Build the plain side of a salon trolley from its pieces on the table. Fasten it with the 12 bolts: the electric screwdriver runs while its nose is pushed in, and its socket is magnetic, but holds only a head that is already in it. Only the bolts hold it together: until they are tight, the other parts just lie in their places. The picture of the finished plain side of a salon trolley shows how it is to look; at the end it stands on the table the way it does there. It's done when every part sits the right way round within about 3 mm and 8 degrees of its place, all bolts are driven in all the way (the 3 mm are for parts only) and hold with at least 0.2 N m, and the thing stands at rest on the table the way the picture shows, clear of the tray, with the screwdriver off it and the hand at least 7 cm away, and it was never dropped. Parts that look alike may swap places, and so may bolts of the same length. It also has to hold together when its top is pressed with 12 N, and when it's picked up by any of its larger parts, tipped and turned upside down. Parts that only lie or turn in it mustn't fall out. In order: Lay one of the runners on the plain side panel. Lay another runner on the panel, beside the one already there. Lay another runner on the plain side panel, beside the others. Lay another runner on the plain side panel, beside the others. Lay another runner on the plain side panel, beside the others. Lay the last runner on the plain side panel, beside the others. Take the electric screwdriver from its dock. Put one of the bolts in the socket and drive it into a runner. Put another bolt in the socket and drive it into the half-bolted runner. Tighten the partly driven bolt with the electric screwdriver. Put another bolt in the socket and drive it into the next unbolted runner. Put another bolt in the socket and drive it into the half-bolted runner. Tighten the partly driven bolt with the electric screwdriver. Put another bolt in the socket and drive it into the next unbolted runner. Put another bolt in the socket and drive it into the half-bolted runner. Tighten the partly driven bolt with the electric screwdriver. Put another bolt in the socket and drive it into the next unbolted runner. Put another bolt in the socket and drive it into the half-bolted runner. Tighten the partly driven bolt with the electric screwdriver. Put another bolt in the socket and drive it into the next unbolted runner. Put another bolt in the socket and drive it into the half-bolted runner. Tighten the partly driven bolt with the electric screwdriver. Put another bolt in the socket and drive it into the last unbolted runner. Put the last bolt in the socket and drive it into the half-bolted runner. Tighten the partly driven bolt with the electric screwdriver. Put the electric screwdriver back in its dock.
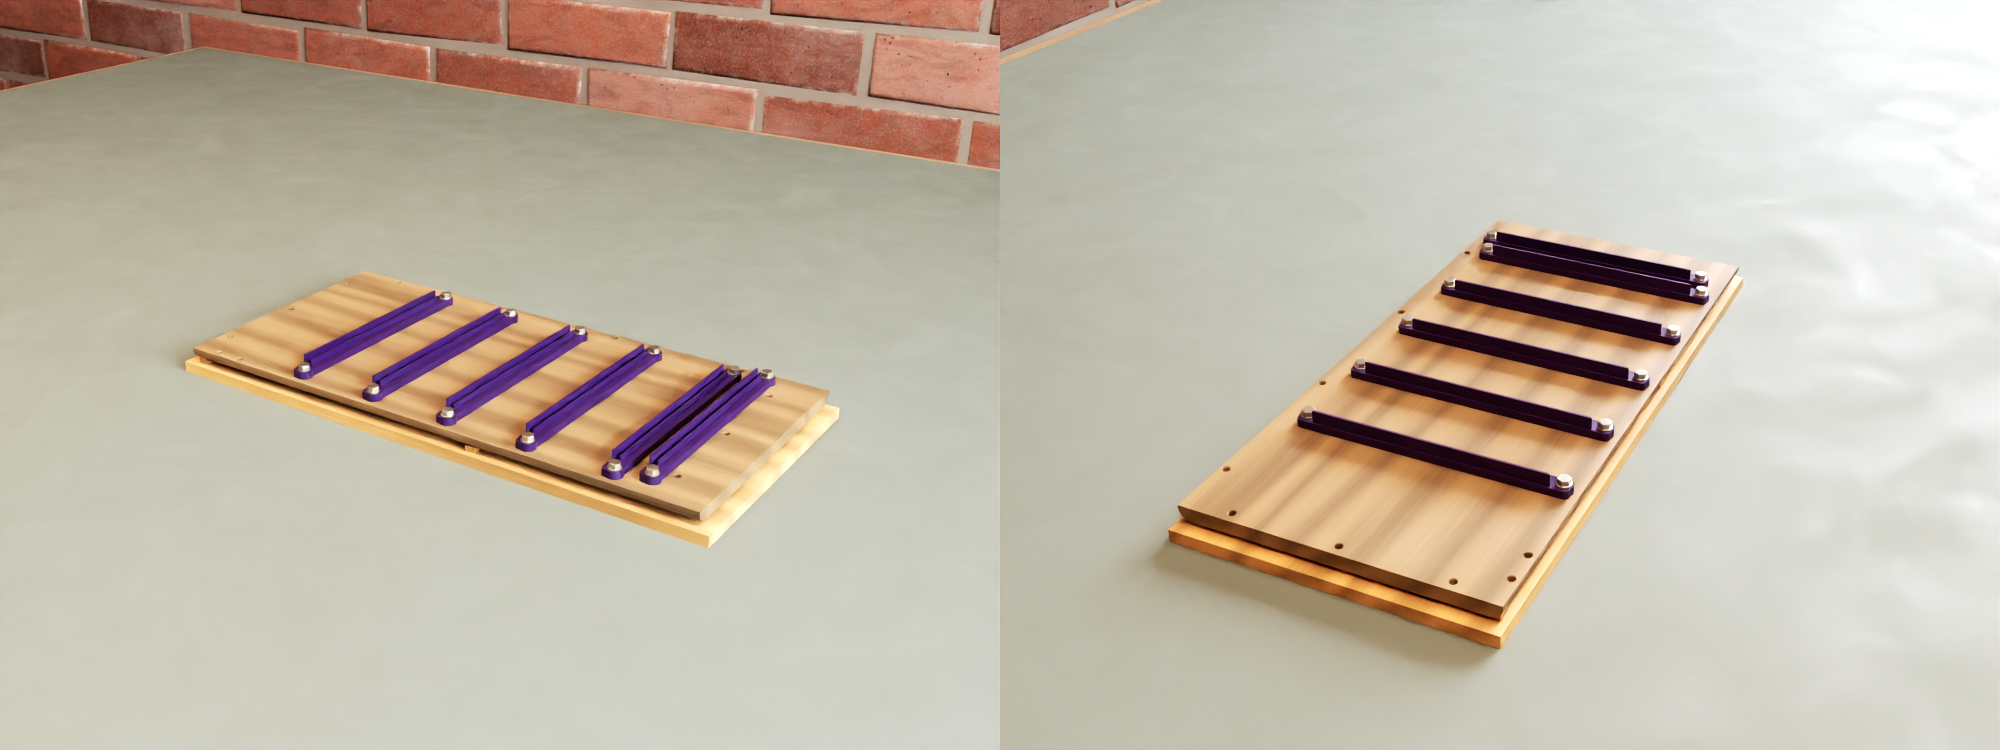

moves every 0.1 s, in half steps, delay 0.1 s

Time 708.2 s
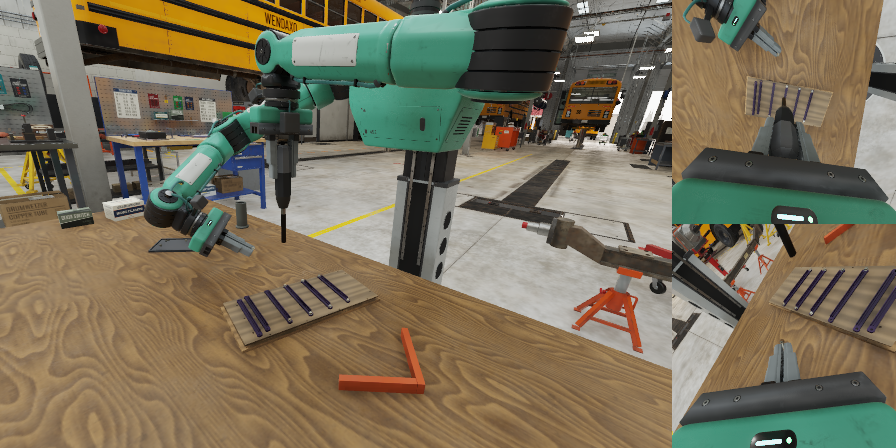C520 R453581418587548511492534406002e418520498 L473531402500600500583501555030e547482347

R577486443465486459500e549544430
R570486451468488465500
R552488464476492474500
R533492477485496483500
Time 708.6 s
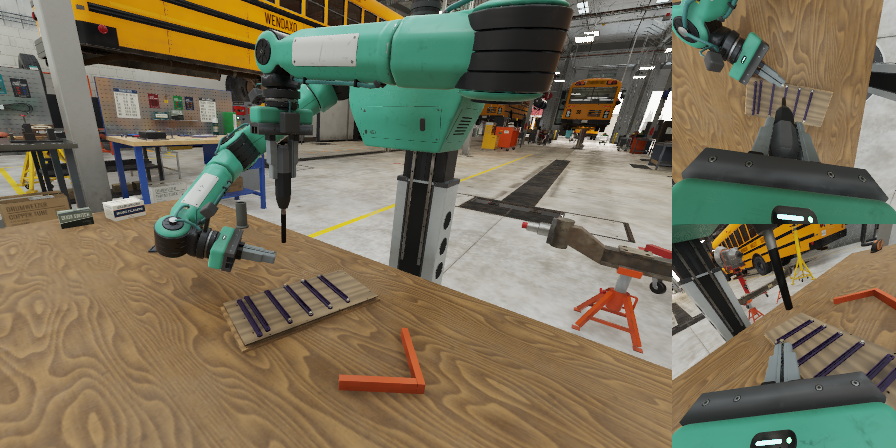C520 R470578405597521513512505401002e430531482 L473531402500600500583501555030e547482347

R515496490492500493500
L503496501
hold
R503498501
